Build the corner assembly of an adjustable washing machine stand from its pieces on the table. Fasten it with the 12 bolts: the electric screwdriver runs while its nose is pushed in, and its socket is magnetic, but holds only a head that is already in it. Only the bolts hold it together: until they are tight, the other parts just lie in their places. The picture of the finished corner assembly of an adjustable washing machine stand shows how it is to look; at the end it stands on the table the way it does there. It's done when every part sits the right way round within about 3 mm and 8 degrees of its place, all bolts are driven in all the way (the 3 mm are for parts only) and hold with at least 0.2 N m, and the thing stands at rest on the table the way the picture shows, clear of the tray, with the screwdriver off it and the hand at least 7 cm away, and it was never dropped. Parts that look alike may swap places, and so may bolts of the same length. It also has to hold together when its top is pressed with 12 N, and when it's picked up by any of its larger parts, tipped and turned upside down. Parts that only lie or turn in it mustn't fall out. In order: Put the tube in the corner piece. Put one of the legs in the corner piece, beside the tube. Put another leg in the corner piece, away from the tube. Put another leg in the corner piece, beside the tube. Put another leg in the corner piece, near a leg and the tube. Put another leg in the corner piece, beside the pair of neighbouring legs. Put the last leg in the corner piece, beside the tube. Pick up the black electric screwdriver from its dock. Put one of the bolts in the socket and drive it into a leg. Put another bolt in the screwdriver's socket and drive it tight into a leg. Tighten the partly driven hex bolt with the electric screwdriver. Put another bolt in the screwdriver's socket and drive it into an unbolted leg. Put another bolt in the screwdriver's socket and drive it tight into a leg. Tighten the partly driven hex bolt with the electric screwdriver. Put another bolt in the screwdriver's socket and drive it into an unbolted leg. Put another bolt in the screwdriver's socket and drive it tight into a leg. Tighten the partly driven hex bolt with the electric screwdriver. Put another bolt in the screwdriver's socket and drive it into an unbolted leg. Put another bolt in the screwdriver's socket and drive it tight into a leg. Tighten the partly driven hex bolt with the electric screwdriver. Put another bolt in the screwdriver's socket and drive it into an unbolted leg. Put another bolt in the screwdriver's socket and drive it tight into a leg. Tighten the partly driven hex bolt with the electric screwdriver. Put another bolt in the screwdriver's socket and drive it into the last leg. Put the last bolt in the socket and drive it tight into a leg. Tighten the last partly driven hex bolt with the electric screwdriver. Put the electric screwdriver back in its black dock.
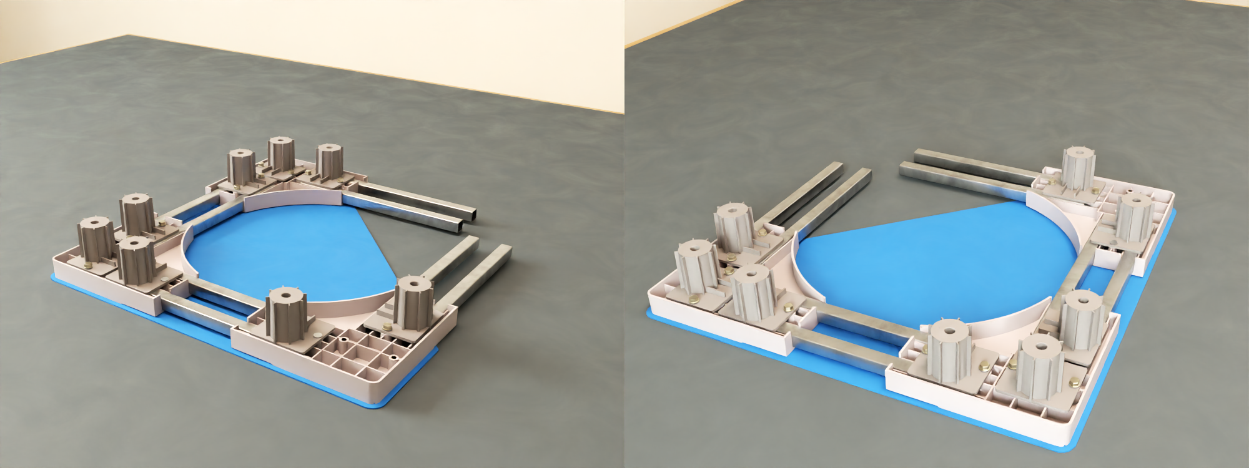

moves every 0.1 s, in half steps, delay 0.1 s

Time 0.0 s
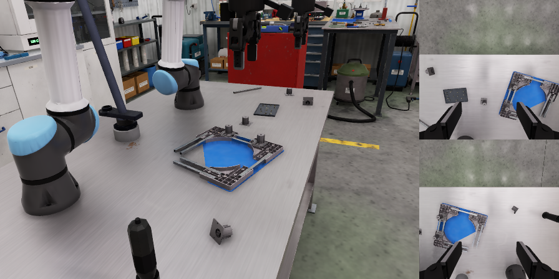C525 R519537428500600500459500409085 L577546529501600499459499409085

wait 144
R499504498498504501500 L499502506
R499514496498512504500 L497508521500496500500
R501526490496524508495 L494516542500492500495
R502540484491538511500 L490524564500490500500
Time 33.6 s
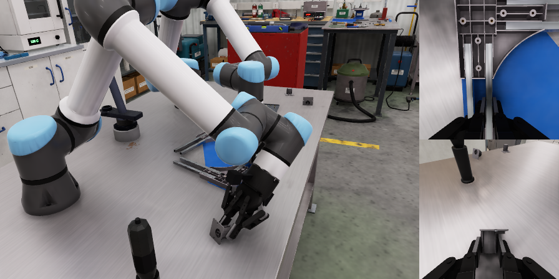C525 R505624391440570461445500584027 L528624473500600499424501565009

R502466503 L500498500
R508454516506500494500 L501480502
R517452532512498489500 L502460503
R526460557523498480500 L511436512497500499500
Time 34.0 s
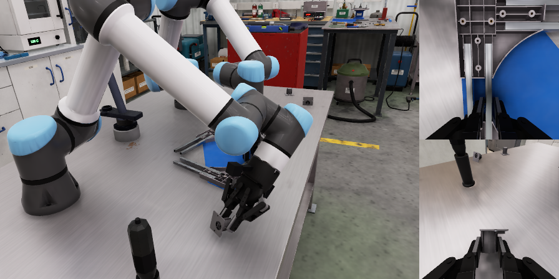C525 R506618392442572462445500584027 L528623473500600499424500565017

R533478579532498472500 L518422527496498501500
R539488592534498465500 L526416543492496503506
R544492598538498463500 L532420555489494505504
R542496599539496462500 L537428562487494506500
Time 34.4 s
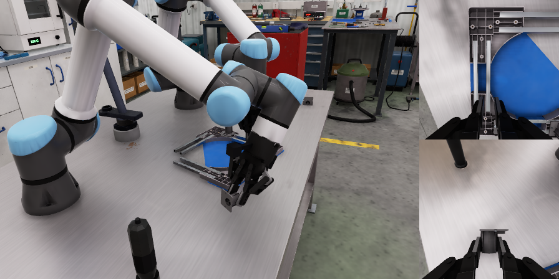C525 R514611410460589479442493581027 L532605480499600494423503564023

R542496599538496460500 L543434568489494505500
R543496597538496460500 L543450572490494507500
R544498595538496460500 L545466578490494507504
R544498598538496460500 L551480584490494507500
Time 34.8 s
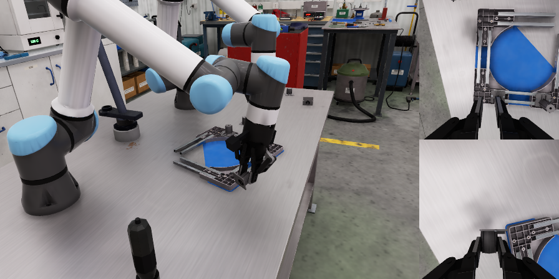C525 R522610429484599501438489577027 L540593494496599485420506560021

R543496601537496458500 L554488589489494505505
R544496598537496458500 L555496590489494505500
R543494597537496458500 L554498592490494507500
R544494598536496457500 L556500595490494507500
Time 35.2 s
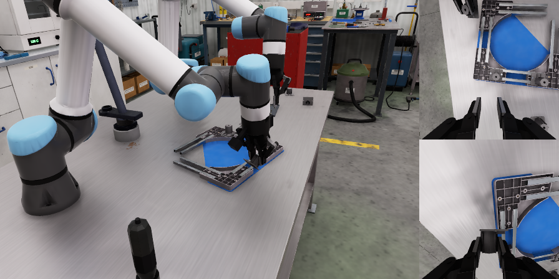C525 R531610451512595527432488572027 L551589513494597476417508556027

R542494599534496458500 L555498593489494505503
R542496599534498458500 L553500594490494507500
R544496598533498456500 L552500595490494507500
R540498593533498456500 L553500594490494507500
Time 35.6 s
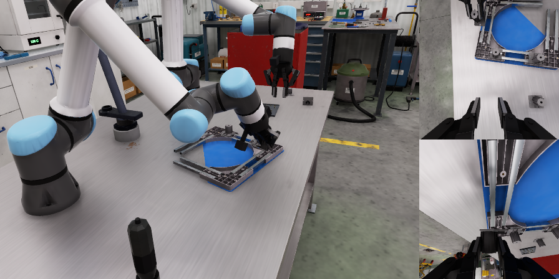C525 R542608475541575552426494567027 L565589537490594466414509550030

R537500588531498460500 L555500593490494507504
R526514564524498472500 L558500591490494507500
R514528539515498483500 L558500587490494507500
R507536517508498490500 L559502588490494507500
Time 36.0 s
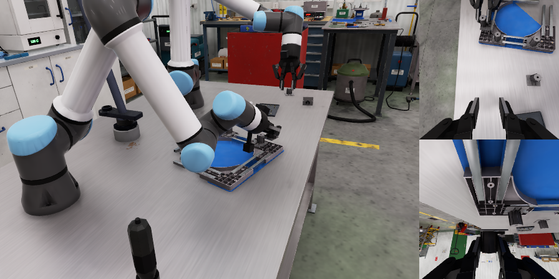C525 R549608490555555563425499566027 L576589555488590459412509546034

R503536505504500495500 L559502593491496508503
R501524502 L555502590491496508500
R500510500 L557502592490494507500
L556500588490494507500
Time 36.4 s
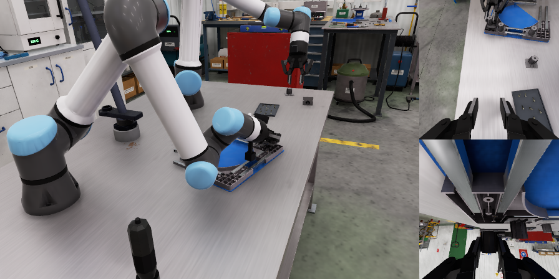C525 R550615493557549566424500565027 L590589578485585450409508541037

L554498589489496509504
L553500590489496509500
L553504590490494507500
L553514587490494507500
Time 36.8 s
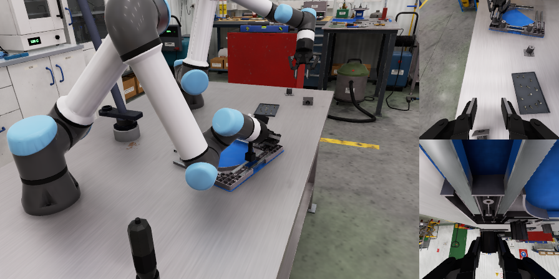C525 R550615493557549566424500566027 L600589595482581444408506538041

L551524584488496508503
L548538583489496509500
L547546577489496509500
L542556570490496507500
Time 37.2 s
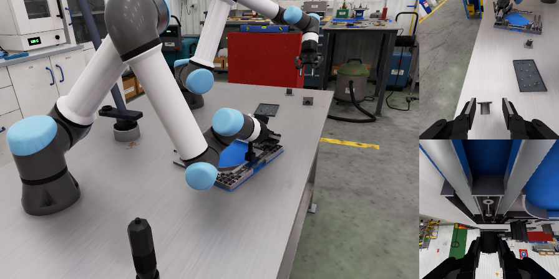C525 R550615492557549566425500566027 L611594614480575437406503534044

L534558554492496506500
L521554534
L507544514498500501505
L501524502
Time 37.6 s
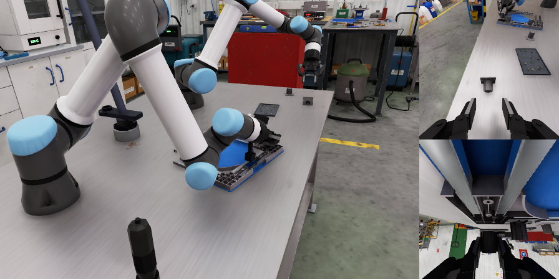C525 R550615492557550566424500566027 L619607627478570432405501531044

hold
L500500500502500499497
R500500500 L500500500
hold
